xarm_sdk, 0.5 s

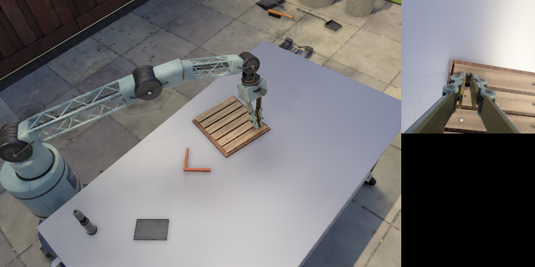R 1141 -164 45, 2 -30 -95, -96 -27 7, 12. Base. Camera 623 -1182 1404, 13 61 -78, 94 -33 -10
arm.set_servo_cartesian([1141.4, -164.3, 45.2, 175.9, -17.3, -73.3])
arm.set_gripper_position(57)
base.move(0.0, 0.0, 0.0)

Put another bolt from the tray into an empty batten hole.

arm.set_servo_cartesian([1132.5, -169.2, 54.2, 176.0, -16.9, -73.6])
arm.set_gripper_position(58)
base.move(0.1, 0.0, 0.0)
